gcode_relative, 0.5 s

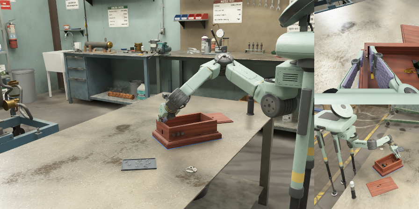R 762 103 877, 66 -43 -62, -54 -84 0, 14. Base. Camera -55 1309 1359, 55 -79 -27, -82 -57 -3

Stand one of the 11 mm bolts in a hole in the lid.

G91 G1 X-2.1 Y1.6 Z-2.3 A-6.8 B-10.4 C0.3 S14.5
